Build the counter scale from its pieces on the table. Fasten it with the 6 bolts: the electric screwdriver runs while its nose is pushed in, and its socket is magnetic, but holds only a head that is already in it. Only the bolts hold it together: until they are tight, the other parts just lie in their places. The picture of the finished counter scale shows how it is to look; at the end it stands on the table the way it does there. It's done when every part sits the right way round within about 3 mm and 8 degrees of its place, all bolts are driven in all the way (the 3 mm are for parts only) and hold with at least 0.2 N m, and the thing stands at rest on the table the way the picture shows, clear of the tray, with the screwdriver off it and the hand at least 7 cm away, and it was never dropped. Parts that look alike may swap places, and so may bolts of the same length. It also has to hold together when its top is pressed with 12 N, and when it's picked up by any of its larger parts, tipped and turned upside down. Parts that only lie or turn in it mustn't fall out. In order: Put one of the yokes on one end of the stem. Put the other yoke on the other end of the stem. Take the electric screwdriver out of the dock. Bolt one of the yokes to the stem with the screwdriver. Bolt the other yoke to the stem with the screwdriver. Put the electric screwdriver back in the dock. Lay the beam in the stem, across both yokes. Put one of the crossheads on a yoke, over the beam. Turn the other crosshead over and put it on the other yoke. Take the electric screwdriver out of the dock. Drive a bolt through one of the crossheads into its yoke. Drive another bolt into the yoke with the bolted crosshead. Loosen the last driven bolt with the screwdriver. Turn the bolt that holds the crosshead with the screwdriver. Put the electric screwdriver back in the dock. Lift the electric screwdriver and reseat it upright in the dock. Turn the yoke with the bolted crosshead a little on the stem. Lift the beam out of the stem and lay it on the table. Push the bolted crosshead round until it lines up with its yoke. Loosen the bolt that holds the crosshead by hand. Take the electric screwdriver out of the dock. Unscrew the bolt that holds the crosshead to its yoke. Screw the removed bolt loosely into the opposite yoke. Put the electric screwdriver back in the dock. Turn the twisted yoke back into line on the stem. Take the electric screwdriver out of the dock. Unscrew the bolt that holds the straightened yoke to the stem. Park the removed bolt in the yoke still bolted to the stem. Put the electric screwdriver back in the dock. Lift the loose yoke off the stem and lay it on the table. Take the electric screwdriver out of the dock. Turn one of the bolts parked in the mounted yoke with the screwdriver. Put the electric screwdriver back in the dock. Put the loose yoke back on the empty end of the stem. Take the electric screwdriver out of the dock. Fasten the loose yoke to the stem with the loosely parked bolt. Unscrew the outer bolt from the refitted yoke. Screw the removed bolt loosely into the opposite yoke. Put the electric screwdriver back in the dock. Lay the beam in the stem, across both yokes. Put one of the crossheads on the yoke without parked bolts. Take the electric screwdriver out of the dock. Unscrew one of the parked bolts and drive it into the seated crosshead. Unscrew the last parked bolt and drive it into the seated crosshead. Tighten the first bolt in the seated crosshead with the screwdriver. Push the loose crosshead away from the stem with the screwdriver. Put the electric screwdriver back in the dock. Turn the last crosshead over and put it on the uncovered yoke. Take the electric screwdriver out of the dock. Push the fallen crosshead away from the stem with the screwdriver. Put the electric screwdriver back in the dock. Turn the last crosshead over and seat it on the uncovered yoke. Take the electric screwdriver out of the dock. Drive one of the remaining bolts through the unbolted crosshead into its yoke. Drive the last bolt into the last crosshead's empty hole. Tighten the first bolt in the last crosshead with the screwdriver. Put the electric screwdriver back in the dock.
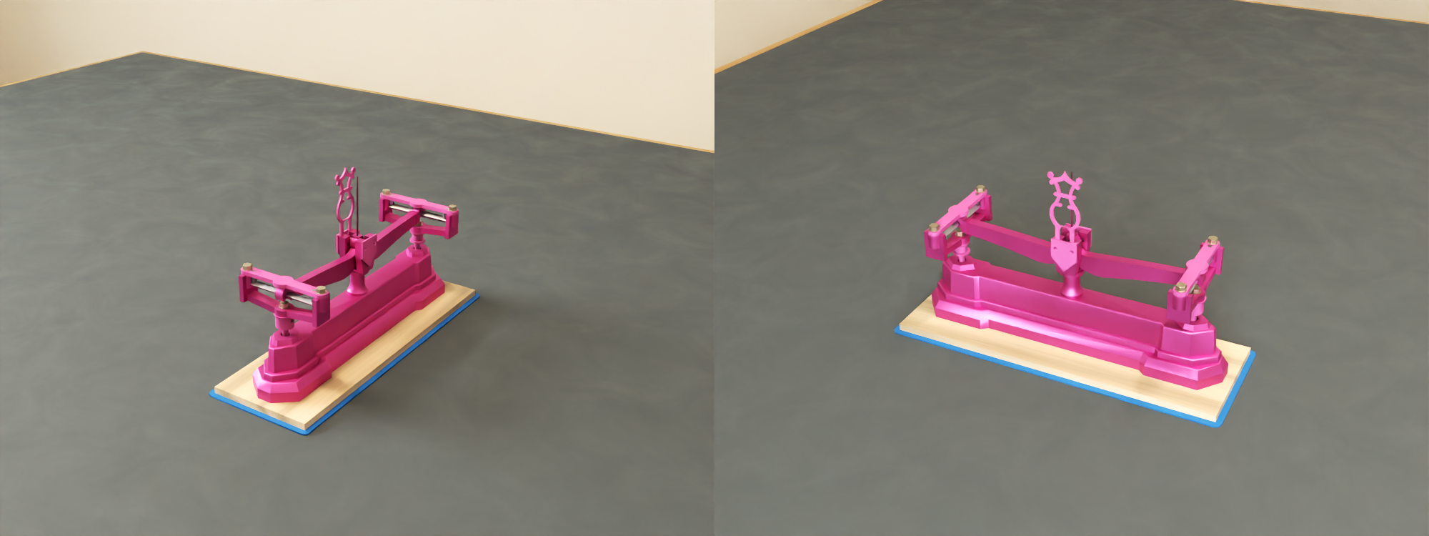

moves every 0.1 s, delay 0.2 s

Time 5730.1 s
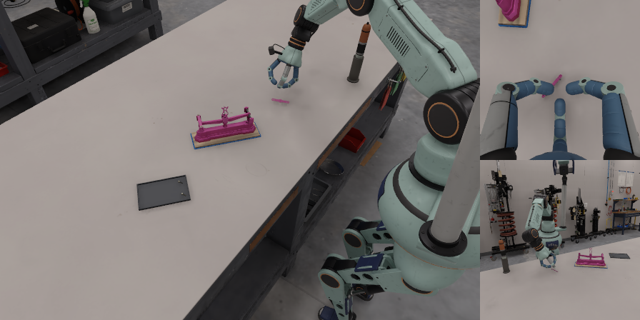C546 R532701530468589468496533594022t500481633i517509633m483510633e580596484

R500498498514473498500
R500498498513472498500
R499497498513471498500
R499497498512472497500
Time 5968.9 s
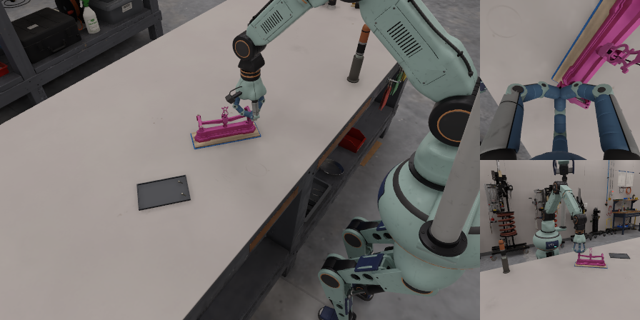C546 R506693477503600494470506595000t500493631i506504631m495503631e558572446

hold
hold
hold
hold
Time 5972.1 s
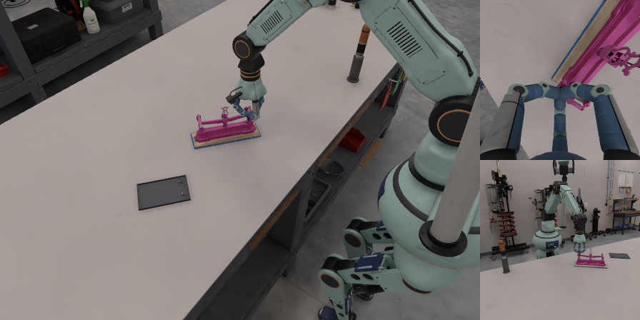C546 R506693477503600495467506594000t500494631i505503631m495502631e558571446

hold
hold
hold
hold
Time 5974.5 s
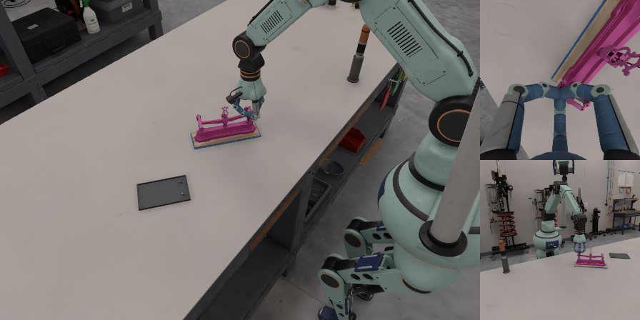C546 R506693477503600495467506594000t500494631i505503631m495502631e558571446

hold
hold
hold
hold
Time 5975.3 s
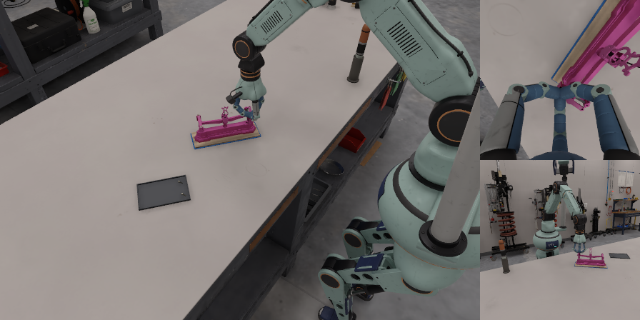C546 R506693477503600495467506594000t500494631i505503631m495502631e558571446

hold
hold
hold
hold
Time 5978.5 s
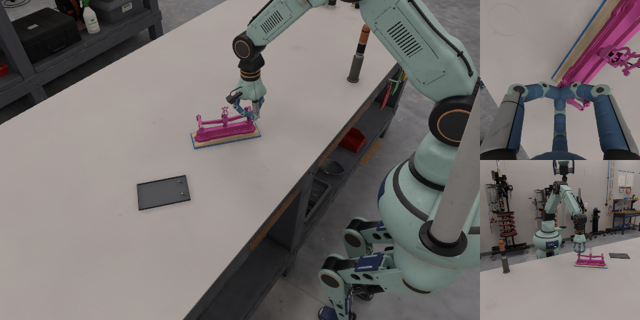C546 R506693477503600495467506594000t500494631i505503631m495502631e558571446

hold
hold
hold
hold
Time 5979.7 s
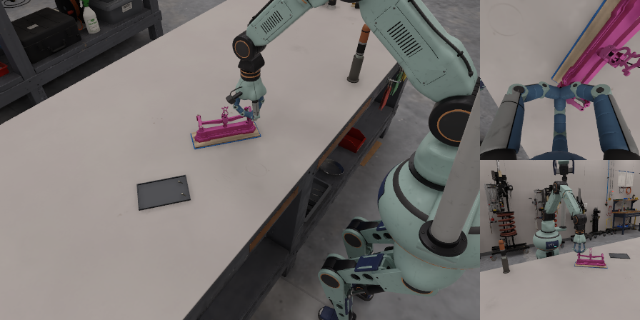C546 R506693477503600495467506594000t500494631i505503631m495502631e558571446

hold
hold
hold
hold
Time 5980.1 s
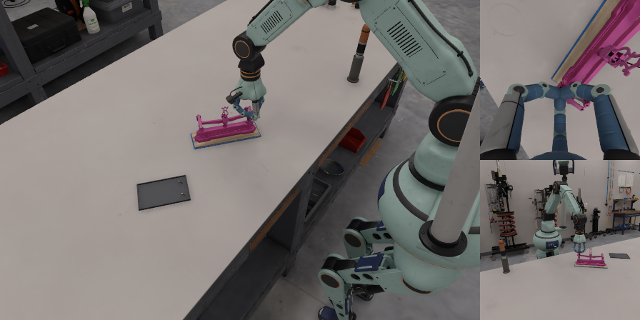C546 R506693477503600495467506594000t500494631i505503631m495502631e558571446

hold
hold
hold
hold
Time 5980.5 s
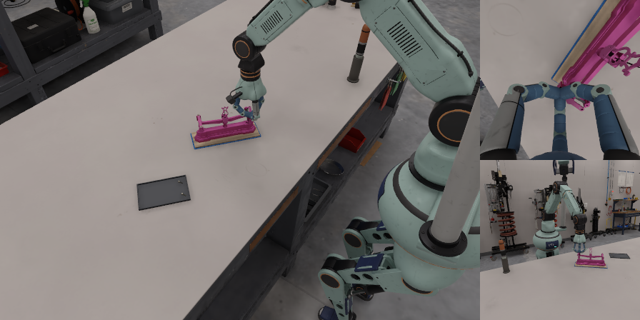C546 R506693477503600495467506594000t500494631i505503631m495502631e558571446

hold
hold
hold
hold
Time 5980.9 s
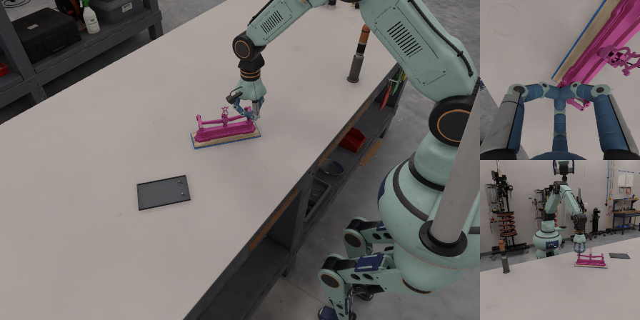C546 R506693477503600495467506594000t500494631i505503631m495502631e558571446

hold
hold
hold
hold
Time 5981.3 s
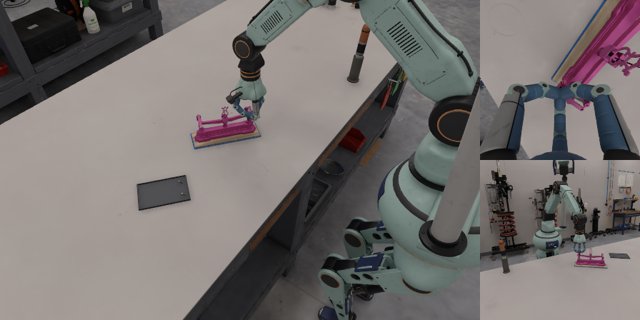C546 R506693477503600495467506594000t500494631i505503631m495502631e558571446

hold
hold
hold
hold
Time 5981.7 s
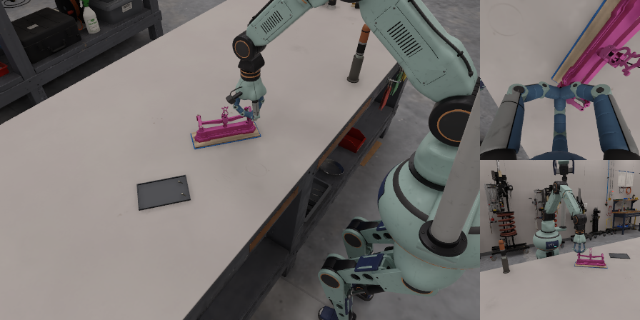C546 R506693477503600495467506594000t500494631i505503631m495502631e558571446

hold
hold
hold
hold
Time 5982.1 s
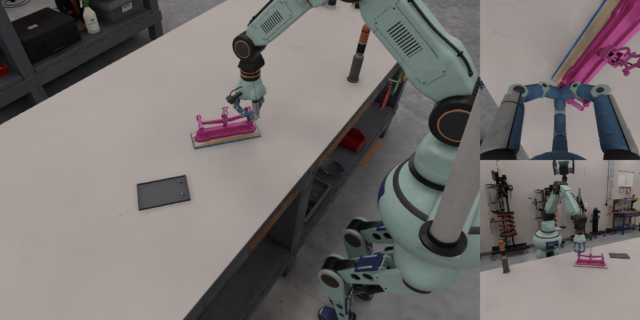C546 R506693477503600495467506594000t500494631i505503631m495502631e558571446

hold
hold
hold
hold
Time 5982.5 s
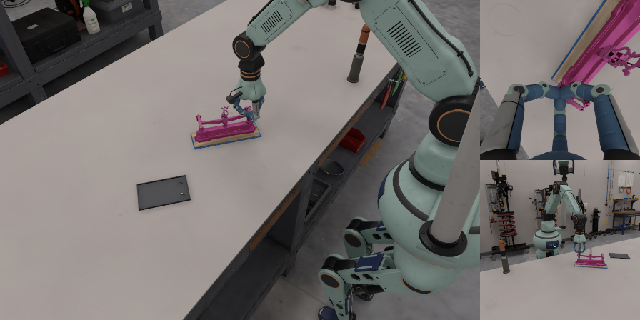C546 R506693477503600495467506594000t500494631i505503631m495502631e558571446

hold
hold
hold
hold
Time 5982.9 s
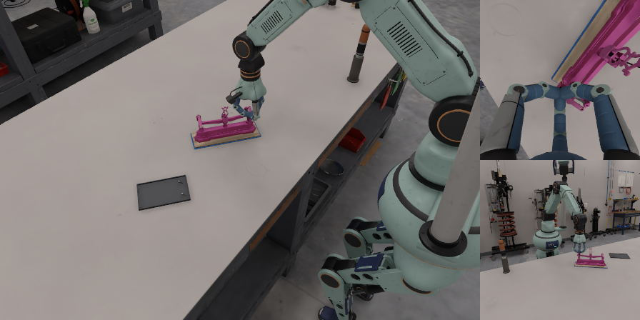C546 R506693477503600495467506594000t500494631i505503631m495502631e558571446

hold
hold
hold
hold
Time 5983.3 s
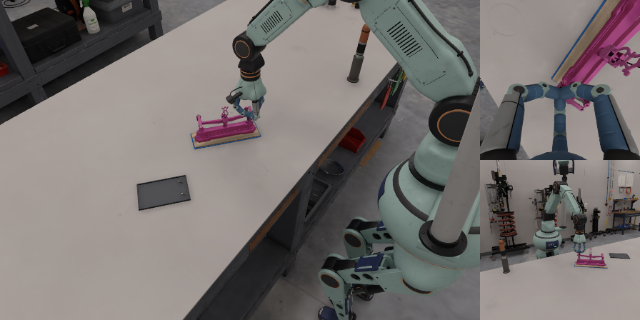C546 R506693477503600495467506594000t500494631i505503631m495502631e558571446

hold
hold
hold
hold
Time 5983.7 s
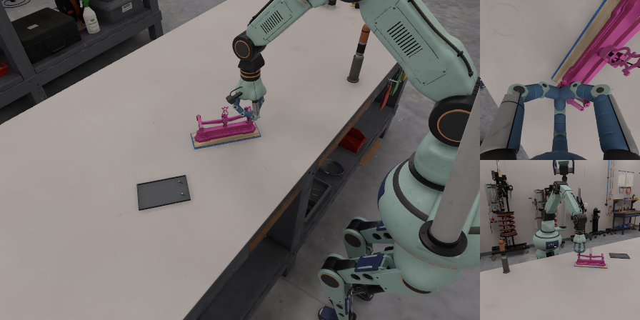C546 R506693477503600495467506594000t500494631i505503631m495502631e558571446

hold
hold
hold
hold
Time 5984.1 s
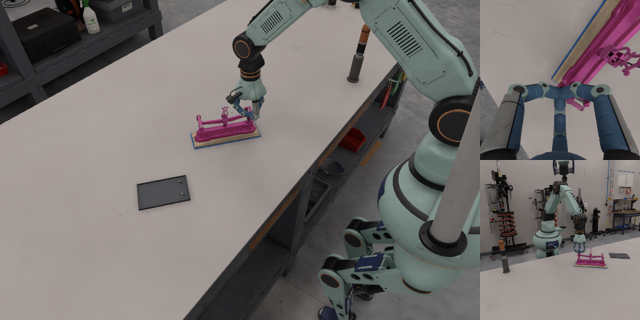C546 R506693477503600495467506594000t500494631i505503631m495502631e558571446

hold
hold
hold
hold
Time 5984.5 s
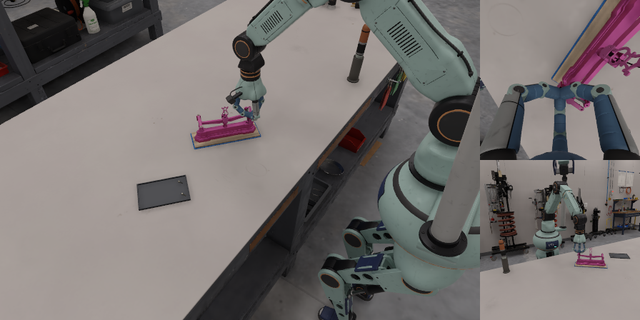C546 R506693477503600495467506594000t500494631i505503631m495502631e558571446

hold
hold
hold
hold
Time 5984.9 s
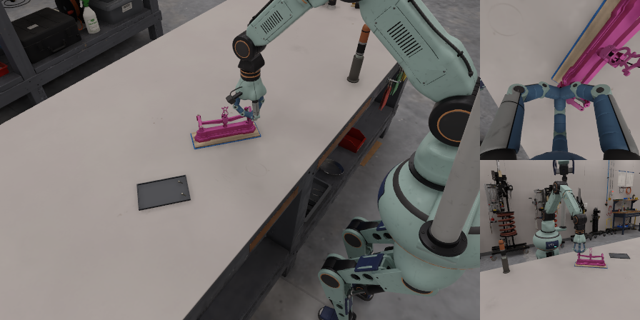C546 R506693477503600495467506594000t500494631i505503631m495502631e558571446

hold
hold
hold
hold
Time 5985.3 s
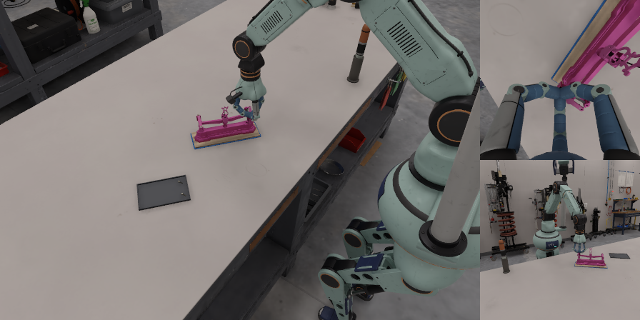C546 R506693477503600495467506594000t500494632i505503631m495502631e558571446

hold
hold
hold
hold
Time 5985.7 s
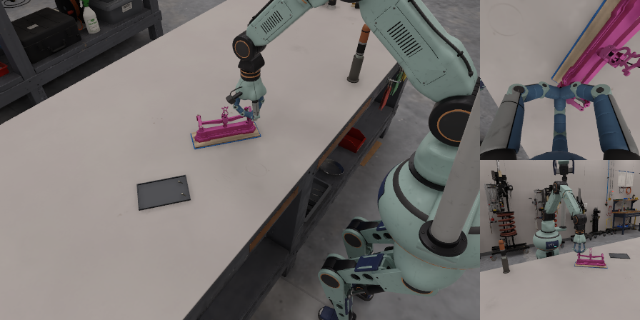C546 R506693477503600495467506594000t500494632i505503631m495502631e558571446

hold
hold
hold
hold
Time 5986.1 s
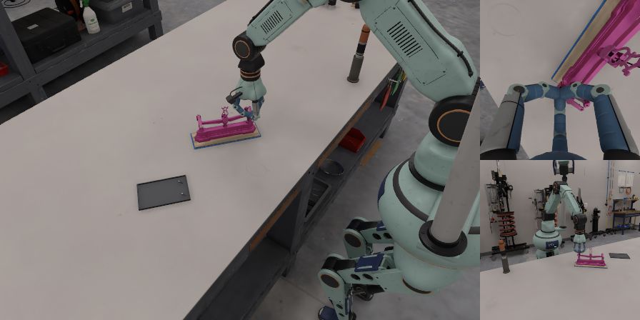C546 R506693477503600495467506594000t500494632i505503631m495502631e558571446

hold
hold
hold
hold
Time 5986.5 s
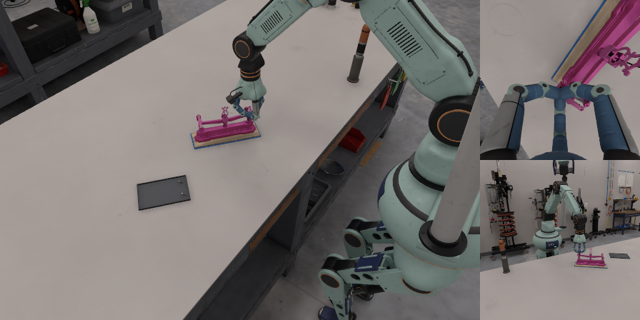C546 R506693477503600495467506594000t500494632i505503631m495502631e558571446

hold
hold
hold
hold
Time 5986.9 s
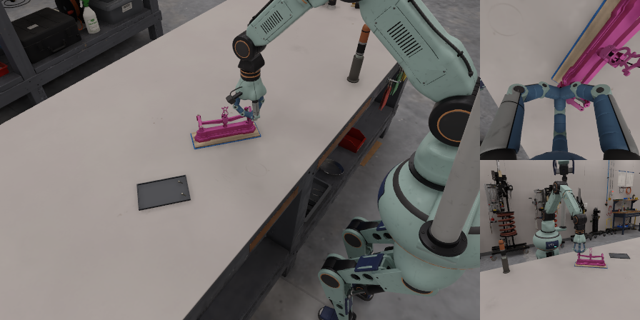C546 R506693477503600495467506594000t500494632i505503631m495502631e558571446

hold
hold
hold
hold
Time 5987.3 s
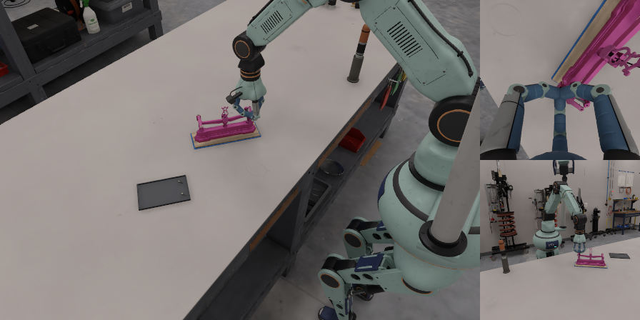C546 R506693477503600495467506594000t500494632i505503631m495502631e558571446

hold
hold
hold
hold
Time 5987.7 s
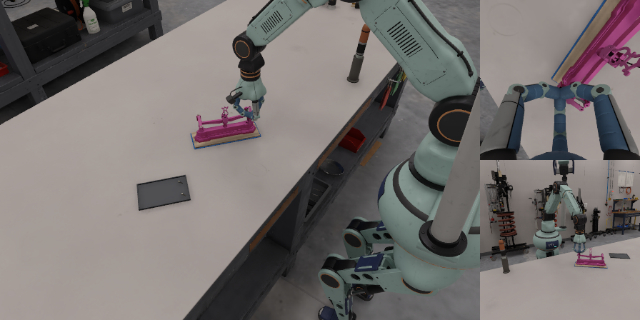C546 R506693477503600495467506594000t500494632i505503631m495502631e558571446

hold
hold
hold
hold
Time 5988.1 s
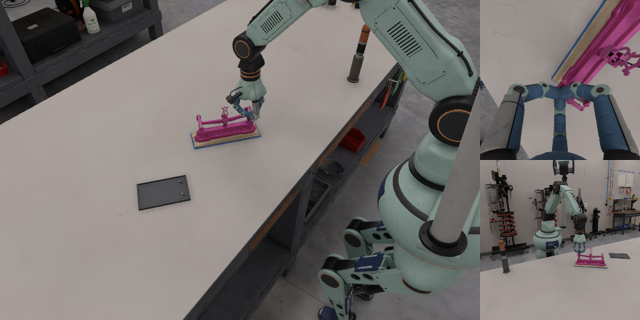C546 R506693477503600495467506594000t500494632i505503631m495502631e558571446

hold
hold
hold
hold
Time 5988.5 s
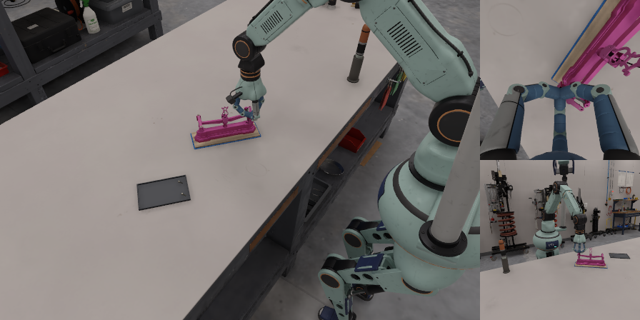C546 R506693477503600495467506594000t500494632i505503631m495502631e558571446

hold
hold
hold
hold
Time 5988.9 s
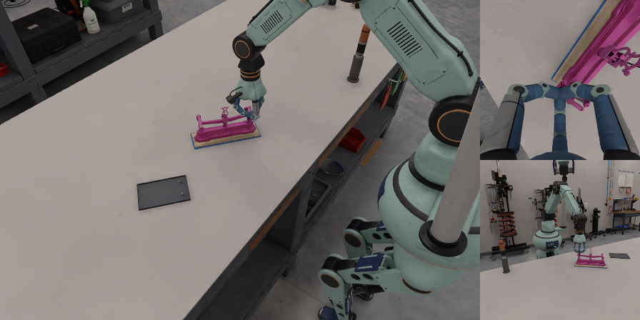C546 R506693477503600495467506594000t500494632i505503631m495502631e558571446

hold
hold
hold
hold
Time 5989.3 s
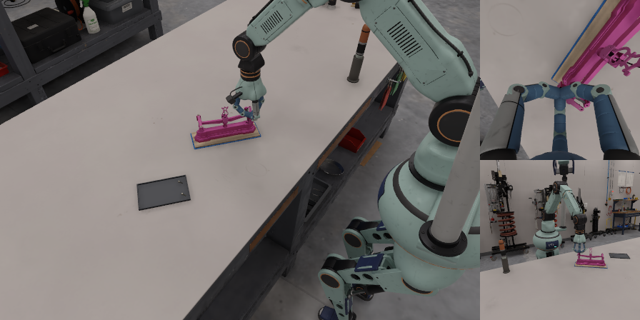C546 R506693477503600495467506594000t500494632i505503631m495502631e558571446

hold
hold
hold
hold
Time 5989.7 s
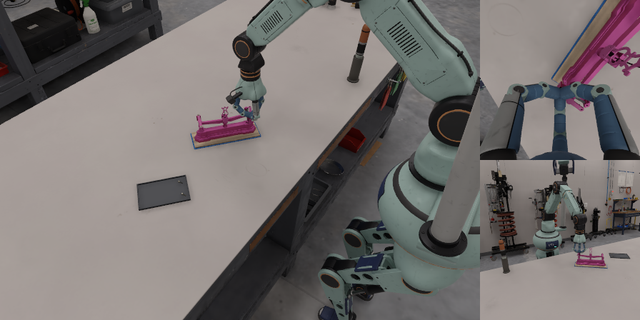C546 R506693477503600495467506594000t500494632i505503631m495502631e558571446

hold
hold
hold
hold
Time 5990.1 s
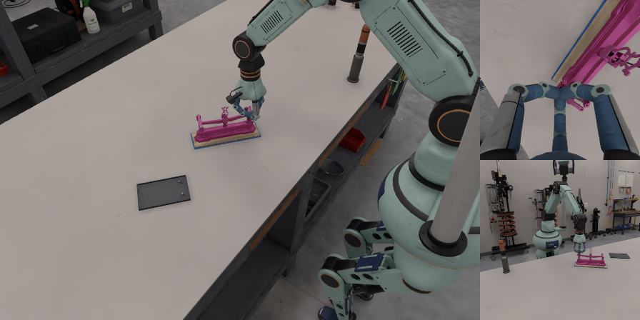C546 R506693477503600495467506594000t500494632i505503631m495502631e558571446

hold
hold
hold
hold
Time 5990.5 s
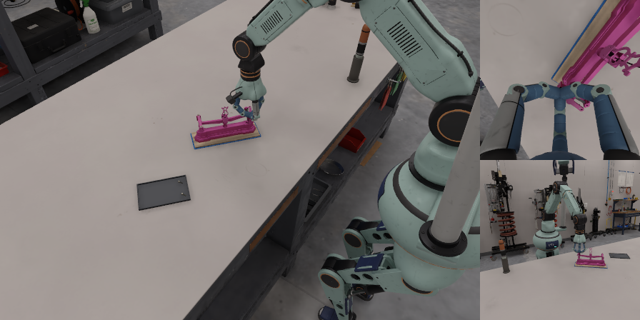C546 R506693477503600495467506594000t500494632i505503631m495502631e558571446

hold
hold
hold
hold
